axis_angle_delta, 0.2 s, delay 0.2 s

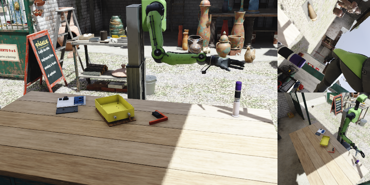R 623 -475 1067, 68 -73 -10, 73 69 -6, 96, tips 15 -12 123, 21 106 124, 4 106 125, -13 107 122. Base. Camera 406 -2247 1590, -20 91 -37, 98 21 -3

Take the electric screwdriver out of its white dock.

position: 0.0 0.0 -1.2; rotation: -0.12 -0.71 -0.69 0.1; thumb: 0.0 0.0 0.0; index: 0.0 -0.1 0.0; middle: 0.0 -0.1 0.0
